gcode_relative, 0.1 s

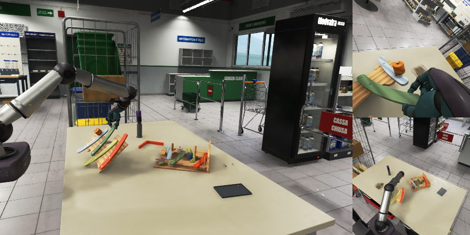R 560 298 197, 0 0 -100, -55 83 0, 10, tips 16 30 124, 17 65 125, 7 45 63, -10 43 56, -22 42 51. Base. Camera 364 -1121 573, 37 90 -22, 93 -38 3

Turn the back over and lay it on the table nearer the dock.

G91 G1 X-6.7 Y-4.2 Z8.6 A0.0 B0.0 C0.0 S0.0
